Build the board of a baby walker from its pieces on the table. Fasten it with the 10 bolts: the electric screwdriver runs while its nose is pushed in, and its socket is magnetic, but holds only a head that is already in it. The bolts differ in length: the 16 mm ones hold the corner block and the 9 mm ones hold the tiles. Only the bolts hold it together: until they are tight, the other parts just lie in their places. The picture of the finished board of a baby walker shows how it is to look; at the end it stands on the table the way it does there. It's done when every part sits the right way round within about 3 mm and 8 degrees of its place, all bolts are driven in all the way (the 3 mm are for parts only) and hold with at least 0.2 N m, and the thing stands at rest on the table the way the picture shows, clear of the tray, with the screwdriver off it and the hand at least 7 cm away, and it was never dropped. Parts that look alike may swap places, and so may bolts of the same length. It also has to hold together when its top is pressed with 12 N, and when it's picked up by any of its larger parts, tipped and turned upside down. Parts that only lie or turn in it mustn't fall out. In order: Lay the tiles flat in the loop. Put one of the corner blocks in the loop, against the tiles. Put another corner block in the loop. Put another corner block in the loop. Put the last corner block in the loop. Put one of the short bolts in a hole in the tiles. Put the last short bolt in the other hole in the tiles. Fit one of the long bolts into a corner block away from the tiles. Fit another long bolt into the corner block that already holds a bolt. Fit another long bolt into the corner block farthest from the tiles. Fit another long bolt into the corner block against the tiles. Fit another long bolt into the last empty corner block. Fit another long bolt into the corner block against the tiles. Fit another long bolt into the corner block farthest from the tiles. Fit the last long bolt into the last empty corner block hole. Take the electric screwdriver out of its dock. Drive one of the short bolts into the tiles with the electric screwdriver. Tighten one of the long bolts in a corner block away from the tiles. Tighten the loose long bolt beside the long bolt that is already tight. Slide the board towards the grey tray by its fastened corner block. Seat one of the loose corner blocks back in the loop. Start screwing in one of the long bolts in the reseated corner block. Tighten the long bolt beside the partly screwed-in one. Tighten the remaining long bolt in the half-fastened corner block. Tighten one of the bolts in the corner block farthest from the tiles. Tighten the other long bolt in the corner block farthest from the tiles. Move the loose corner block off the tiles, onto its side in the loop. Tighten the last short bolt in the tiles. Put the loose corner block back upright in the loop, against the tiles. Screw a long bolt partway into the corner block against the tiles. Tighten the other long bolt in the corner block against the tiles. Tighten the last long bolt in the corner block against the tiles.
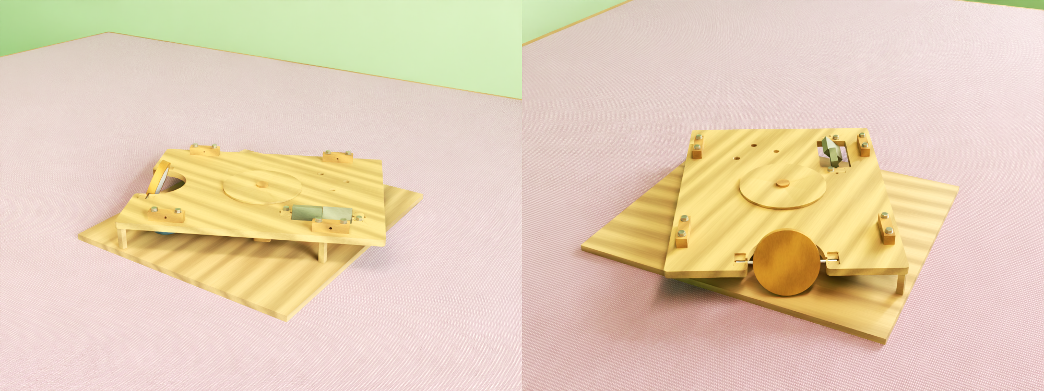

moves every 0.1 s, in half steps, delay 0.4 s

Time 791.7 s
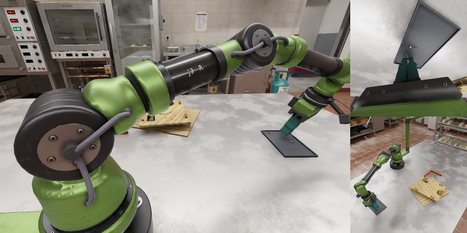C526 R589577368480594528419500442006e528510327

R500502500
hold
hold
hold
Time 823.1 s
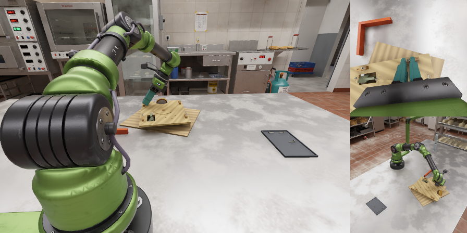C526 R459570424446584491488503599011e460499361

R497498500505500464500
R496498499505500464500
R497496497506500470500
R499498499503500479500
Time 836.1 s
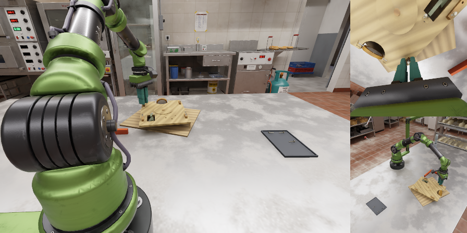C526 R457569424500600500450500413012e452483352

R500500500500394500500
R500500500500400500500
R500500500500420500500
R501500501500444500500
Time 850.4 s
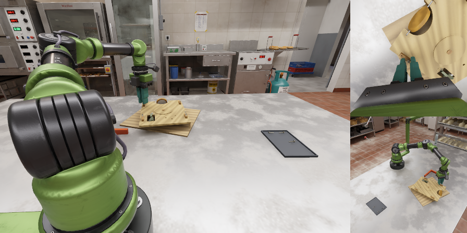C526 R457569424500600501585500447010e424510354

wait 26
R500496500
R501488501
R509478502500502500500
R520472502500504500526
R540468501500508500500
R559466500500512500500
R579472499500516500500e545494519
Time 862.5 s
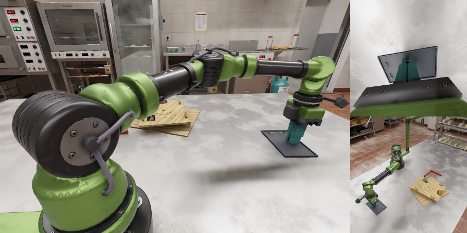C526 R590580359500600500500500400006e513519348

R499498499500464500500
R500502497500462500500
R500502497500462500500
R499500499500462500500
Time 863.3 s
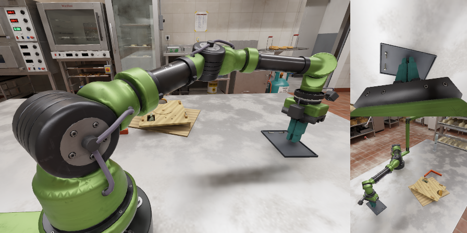C526 R590579358500600500543500410006e513515347

R501500499500462500500
R500500497500462500500
R500500497500462500500e500498500
R501500499500462500500
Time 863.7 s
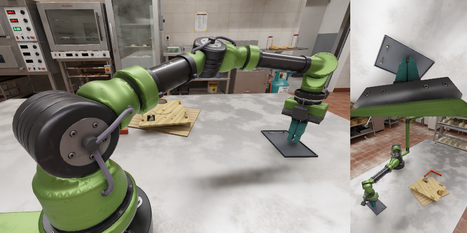C526 R590578358500600500566500425006e513513347

R500502500500462500500
R501500499500464500500
R500500497500464500500
R501498499500462500500
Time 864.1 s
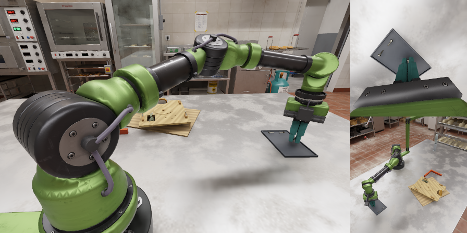C526 R590578357500600500585500447006e514512346

R501498499500462500500
R501500499500462500500
R500500500500464500500
R500500500500464500500
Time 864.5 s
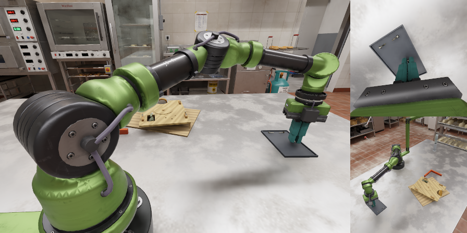C526 R590579357500600500596500472006e514511346

R501500499500462500500
R501502499500462500500
R503500500500462500500
R501500501500462500500
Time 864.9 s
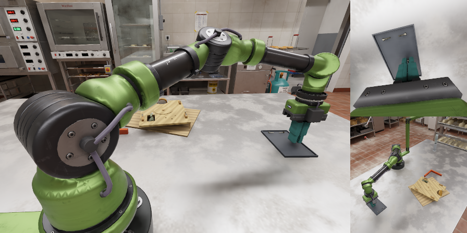C526 R590578357500600500600500499006e514509344

R500498500500464500500
R499500501500464500500
R500500500500462500500
R501502501500462500500
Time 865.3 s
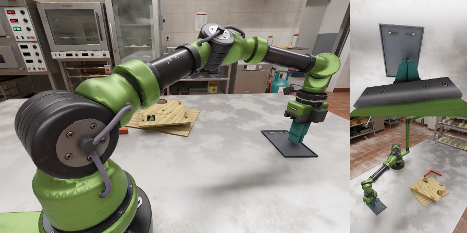C526 R591579357500600500596500528006e515508343

R501500501500464500500
R501504501500470500500e503504500
R500508500500478500500
R499510501500486500500
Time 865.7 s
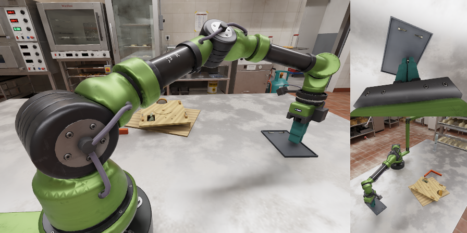C526 R591579357500600500585500553006e516506342

R500508500
R501506499500498500500
hold
hold
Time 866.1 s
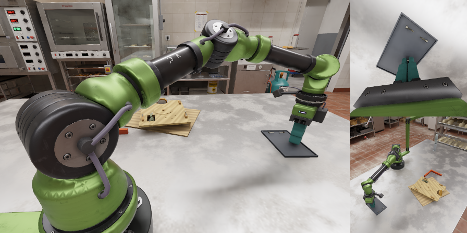C526 R591580357500600500572500569006e516506342

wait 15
R499500501
R500502503
R500506503
R501508501
R500508500
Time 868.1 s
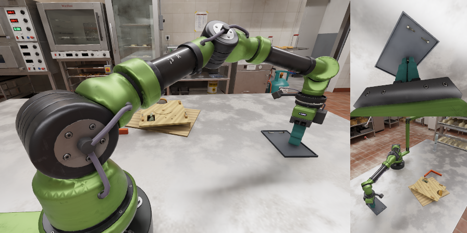C526 R591581357500600500571500570006e516507342

R500500500
hold
hold
hold
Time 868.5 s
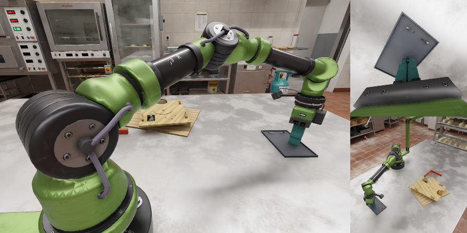C526 R591581357500600500571500570006e516507342

hold
hold
R500500500500500500506
hold
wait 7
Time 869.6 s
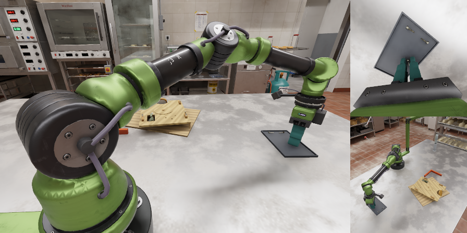C526 R591581357500600500571500570012e516507342

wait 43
R499498501
R500492500
R500480500499500499500
R500466497494500495500
R500460497488500489504
R501458499479500481500
R501466501469500472500
R501478501463500464500
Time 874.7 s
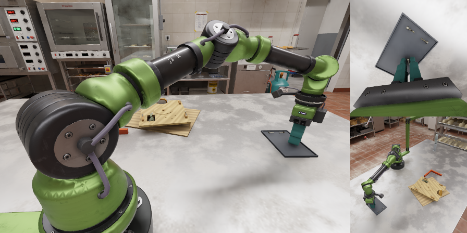C526 R591579357501600500571500570012e516506342

R501490499460500461497
R503496500463500464500
R501496501469500469500
R500498500476500478500
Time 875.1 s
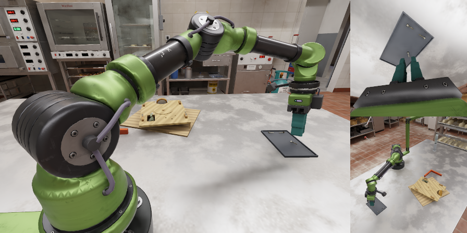C526 R591571357514598485571500570016e508503347

R499498501487500488500
R500500500494500495500
hold
hold
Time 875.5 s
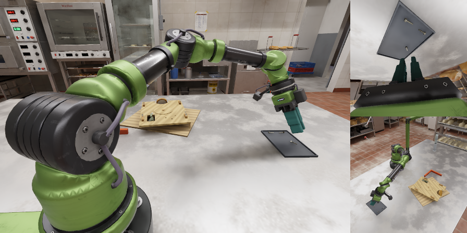C526 R591569357538584461571500570015e496510357

hold
hold
hold
hold
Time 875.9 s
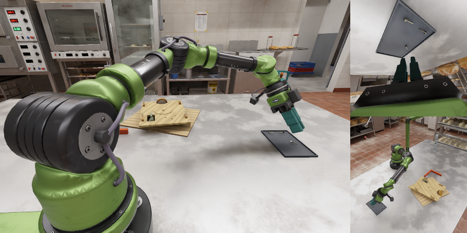C526 R591569357543579456571500570013e493513359

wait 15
R500506500
R501514499
R500524497
R499530499
R499526501
R500520500
R500510500
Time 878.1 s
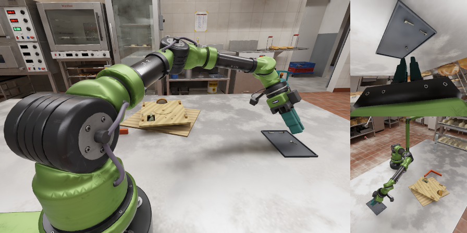C526 R591571357543579456571500570013e493513359

hold
hold
hold
hold
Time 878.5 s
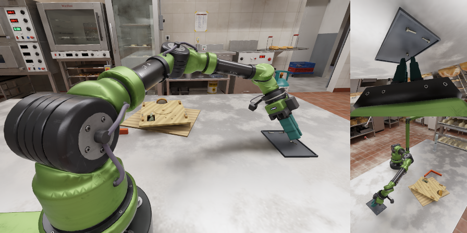C526 R591575357543579456571500570013e494516360

R500500500500502500500
R500502500
R500504500500500500500
R500506500
R500508500
R500512500
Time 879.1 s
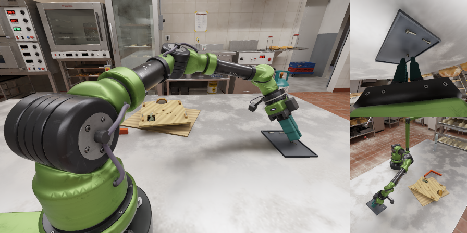C526 R591576357543579456572500570013e494516360

R499512501
R499512499
R499510499
R500500500
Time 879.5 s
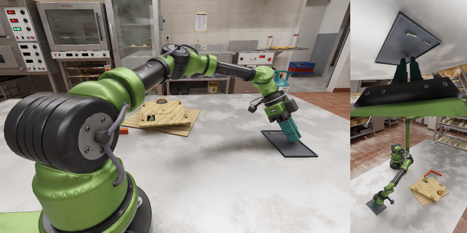C526 R591578357543579456572500570013e494517360

hold
hold
hold
hold
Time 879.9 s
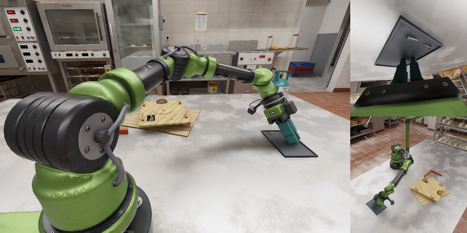C526 R591579357543579456571500570013e494518360

hold
hold
R500500497
hold
R501500499
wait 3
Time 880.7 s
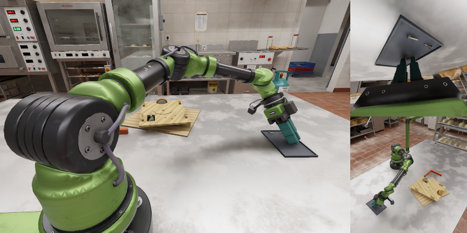C526 R591579357543579456572500570013e494518360

hold
hold
R500500500500500500495
hold
hold
R500500500500500500504
R500500500500500500497
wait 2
R500500500500500500504
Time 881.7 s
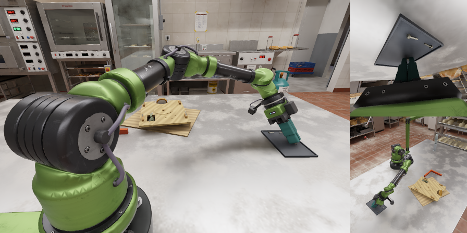C526 R591579357543579456572500570007e494518360

hold
R500500500500500500504
hold
hold
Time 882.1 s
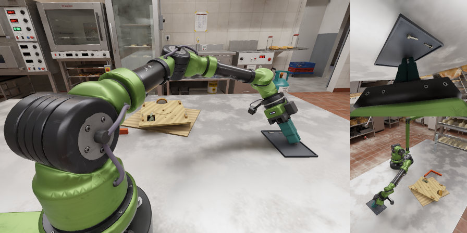C526 R591579357543579456572500570006e494518360

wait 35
R501494499
R501486499
R496474504501498501500
R485464513504496504500
R470456527507494507500
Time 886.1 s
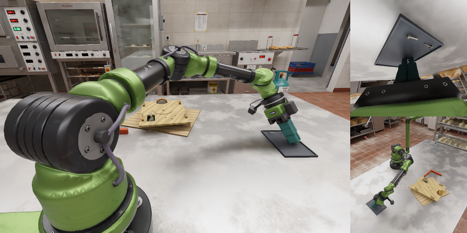C526 R591579357543579456572500570006e494518360

R455456538510490509500
R444458547513488515500
R436460555516486518500
R430466556518484519500
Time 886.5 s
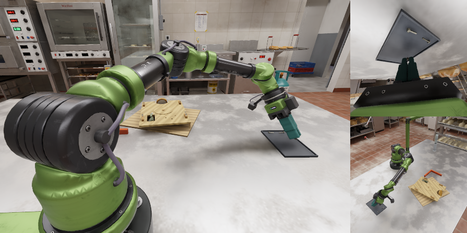C526 R590574358543580458571500571006e493513360

R426474552517484520500
R425484550515484522500
R422490550517482523500
R414492547517482523500
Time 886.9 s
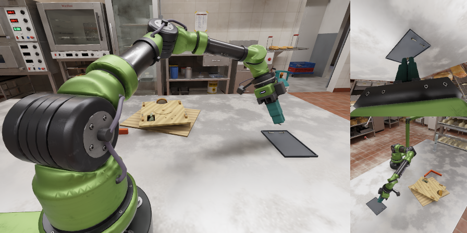C526 R579565367538587469564499577006e485501359

R410492540515482525500
R410492537514482526500e474464481
R411490538513480528500
R408494535513480528500
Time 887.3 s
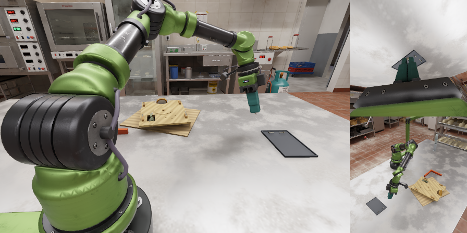C526 R563561378527595485554499584006e478490356

R405496527511482529500
R403502523511482529500
R405506519508480529500
R403506514507480531500
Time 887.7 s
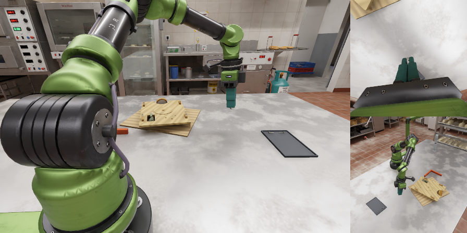C526 R543559387510600498542498591006e472482351

R401504510506480532500
R403504506504478534500
R402502500504478534500
R401502496503478535500e497494494
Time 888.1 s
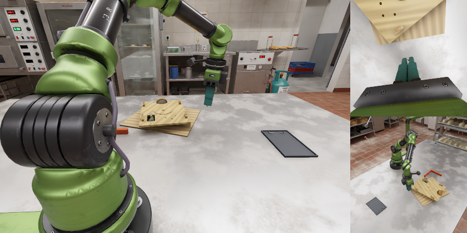C526 R523559392488599505529498596006e470476347

R399504492502478534500
R400510485499478534500
R406516479497478533500
R421518477496480531500
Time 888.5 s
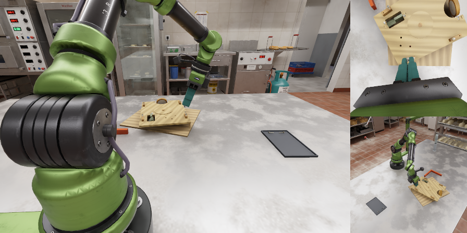C526 R502560393464593505514500599006e469473344

R435516479497484527500
R454512482498488520500
R468508490498492511500
R486504495497496506500
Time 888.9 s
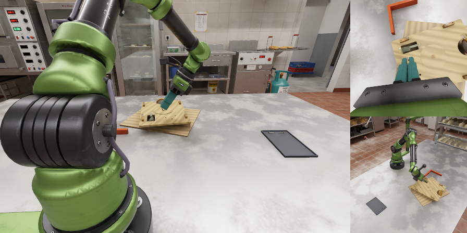C526 R481562390442582497497501600006e469473344

R496502499
hold
hold
hold
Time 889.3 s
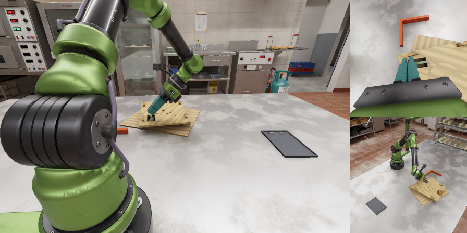C526 R470565386431572490488502599006e470475346

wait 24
R494502500
R490504499
R487504499
R490504499
